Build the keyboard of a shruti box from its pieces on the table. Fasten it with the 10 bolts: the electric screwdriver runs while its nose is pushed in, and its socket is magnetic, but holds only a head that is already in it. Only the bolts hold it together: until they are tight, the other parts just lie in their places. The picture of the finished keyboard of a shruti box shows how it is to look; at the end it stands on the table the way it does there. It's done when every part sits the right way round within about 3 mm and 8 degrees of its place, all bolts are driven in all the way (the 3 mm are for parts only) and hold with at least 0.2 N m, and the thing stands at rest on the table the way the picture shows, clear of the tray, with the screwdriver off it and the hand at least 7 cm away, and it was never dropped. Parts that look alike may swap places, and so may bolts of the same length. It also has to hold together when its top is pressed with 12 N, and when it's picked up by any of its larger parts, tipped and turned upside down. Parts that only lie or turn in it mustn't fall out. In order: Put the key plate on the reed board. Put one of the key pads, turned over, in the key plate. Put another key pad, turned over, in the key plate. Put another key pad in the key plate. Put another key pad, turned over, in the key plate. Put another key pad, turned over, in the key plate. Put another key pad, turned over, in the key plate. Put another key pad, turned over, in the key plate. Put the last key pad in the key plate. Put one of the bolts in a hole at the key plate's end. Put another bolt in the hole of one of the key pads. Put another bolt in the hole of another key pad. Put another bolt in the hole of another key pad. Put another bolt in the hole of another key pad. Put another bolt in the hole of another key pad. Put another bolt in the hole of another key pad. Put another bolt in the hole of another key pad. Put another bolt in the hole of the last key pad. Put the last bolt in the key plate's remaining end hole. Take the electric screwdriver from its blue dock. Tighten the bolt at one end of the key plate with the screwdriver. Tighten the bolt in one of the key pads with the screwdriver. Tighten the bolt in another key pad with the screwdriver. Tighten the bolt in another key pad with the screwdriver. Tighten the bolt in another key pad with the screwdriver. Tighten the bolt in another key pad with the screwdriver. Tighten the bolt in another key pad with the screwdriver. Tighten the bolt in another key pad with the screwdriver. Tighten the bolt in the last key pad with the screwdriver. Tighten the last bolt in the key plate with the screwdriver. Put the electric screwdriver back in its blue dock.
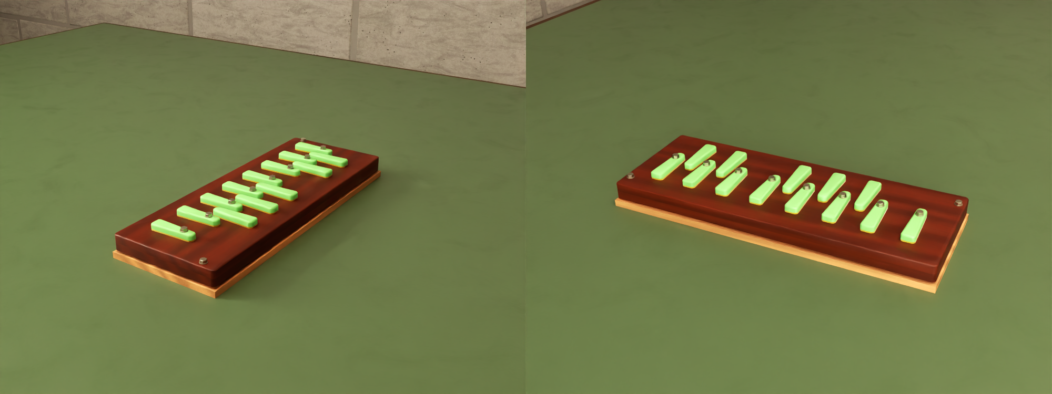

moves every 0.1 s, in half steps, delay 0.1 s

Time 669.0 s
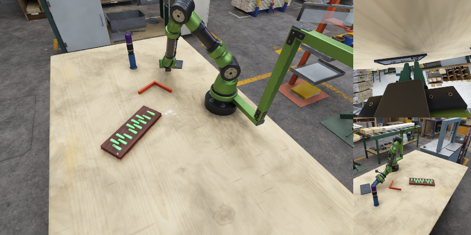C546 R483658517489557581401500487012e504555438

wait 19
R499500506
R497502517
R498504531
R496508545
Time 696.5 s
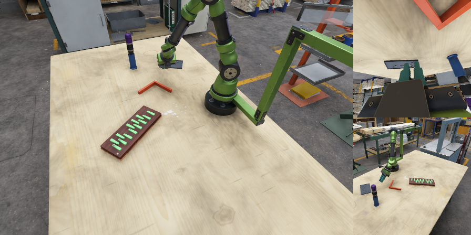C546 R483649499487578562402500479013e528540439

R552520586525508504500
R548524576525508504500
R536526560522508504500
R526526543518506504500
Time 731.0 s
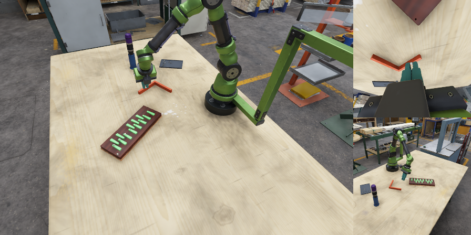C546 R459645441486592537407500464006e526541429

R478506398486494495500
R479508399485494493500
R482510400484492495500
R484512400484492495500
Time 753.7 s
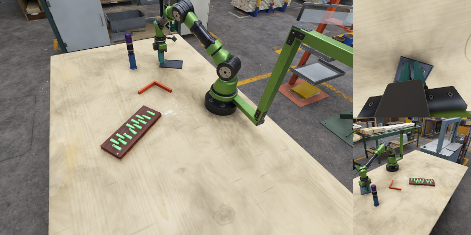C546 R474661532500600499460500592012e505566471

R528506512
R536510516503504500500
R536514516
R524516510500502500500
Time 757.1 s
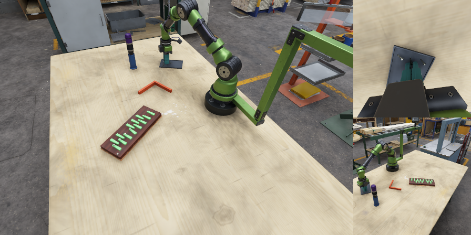C546 R482665535500600500462500593006e510566476

R491460477503506493500
R489448464505510489500
R482446444505514486500
R478452429503518483500
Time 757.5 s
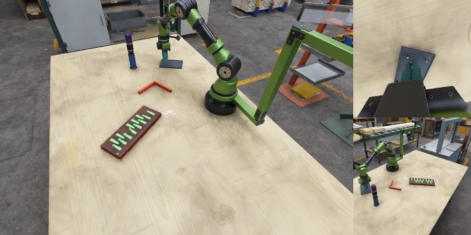C546 R480657531504600502467499594006e508562468

R473462418504518482500
R472470414504518482500
R470476411503518483500
R472482410500518483500
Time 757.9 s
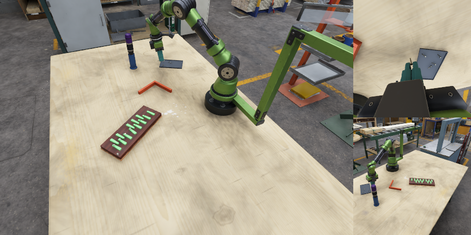C546 R475649514516599504479499598006e506557454

R472486407500516483500
R474488406501516484500
R474490406501516484500
R476492406501514484500
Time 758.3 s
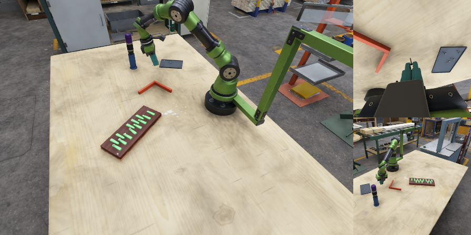C546 R469645492530595502493500600006e502557441

R477494403499514486500
R477494400499516486500
R477496400499516486500
R479496399498514487500
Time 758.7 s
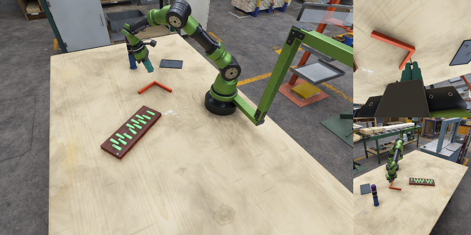C546 R464643474539592499503500600006e501559434

R482498397497514485500
R484500396497514485500
R487504396497516485500
R488504398497516485500
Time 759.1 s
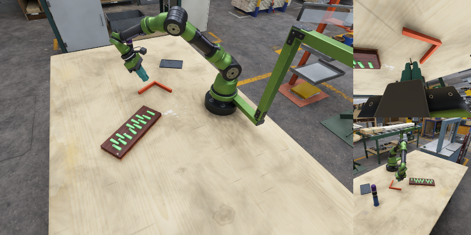C546 R460643449549587493514500599006e498563425

R489504399497516485500
R491506398495514486500
R492508400495516486500
R494508400495516486500e487532468
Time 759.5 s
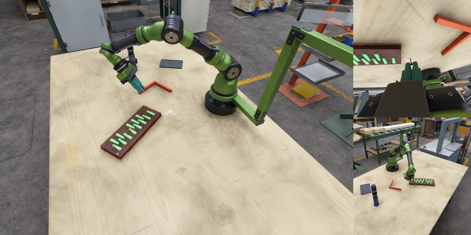C546 R458644430557581486524500597006e495567421

R496510399494518485500
R497512396493518483500
R497518401493520483500
R499522407493520483500
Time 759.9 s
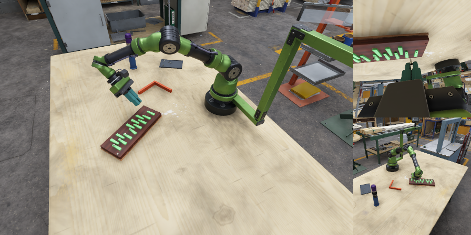C546 R457646409563573476536500593006e492574415

R501524423491518484500
R499524441493516487500
R499520464494512492500
R500514480496506495500
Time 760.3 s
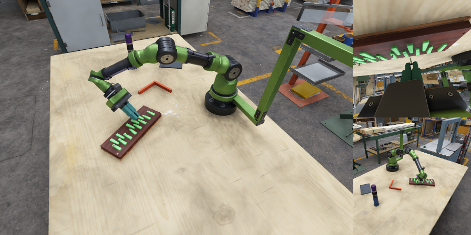C546 R457651391568564463549500587006e489583411

R500508493
hold
R500500500
hold
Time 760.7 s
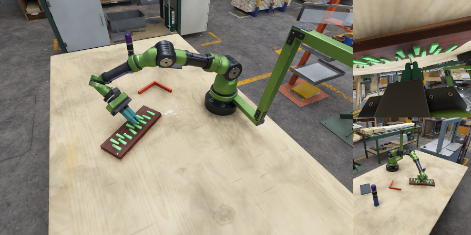C546 R457653389568562461550500587006e489584411

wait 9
R500502500500502500500
R501504502
R501506502
R500506500
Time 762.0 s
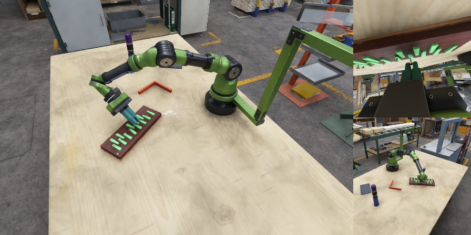C546 R457653389567562460551500586006e489584411

R500506500
R500504500499500498500
R500502500496500495500
R500502500495500494500
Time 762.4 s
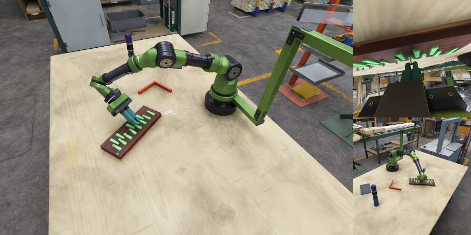C546 R457654389568562460551500586006e489585411

R500502500493500490500
R498502501491500484500
R497500502489500481500
R497500502489500481500
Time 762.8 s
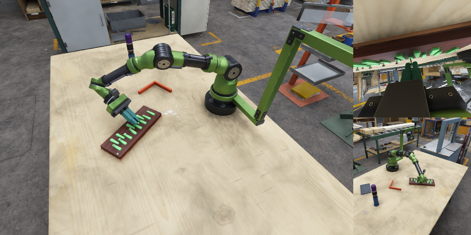C546 R457654389572554457551500586006e486589415

R497502502489500481500
R497502502489500481500
R495502504490500483500
R496500501492502486500
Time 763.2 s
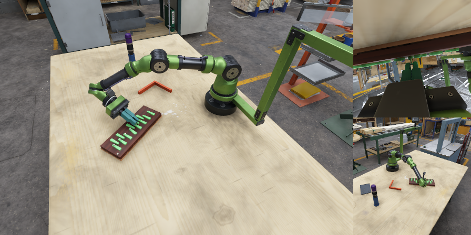C546 R456654390580538453551500586006e481602426

hold
R498498501498500497500
hold
hold
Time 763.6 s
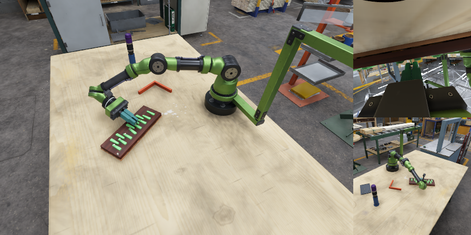C546 R456654390582532452551500586006e480605430

hold
R500500500500500500514
R500500500500500500509
hold
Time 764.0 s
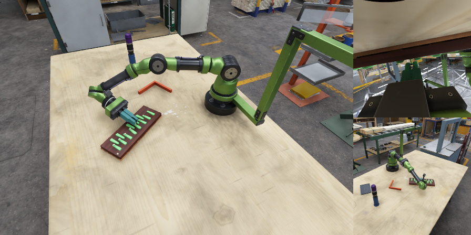C546 R456654390582532452551500586006e480606431

hold
hold
hold
hold
